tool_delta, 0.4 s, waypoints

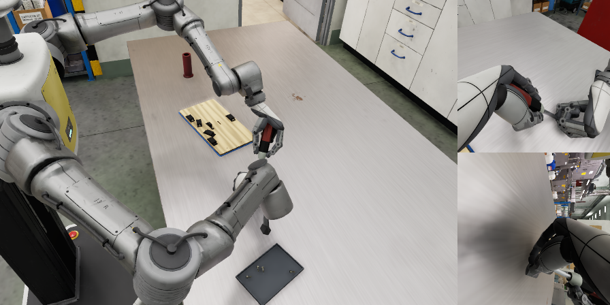R 79 785 699, 34 67 66, -89 0 46, 0, tips 19 45 122, 20 56 123, 7 48 70, -11 46 62. L 105 692 765, -26 81 -53, -96 -26 7, 19, tips 15 -31 134, 26 -66 135, 7 -66 135, -11 -47 60. Base. Camera 794, 0 67 74, 100 0 0

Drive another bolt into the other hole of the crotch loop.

R497500500499500499501t498505498i500497499m500500500r500500500 L500501503500500500486t500469488i497514495m499513494r500500500 B500499500
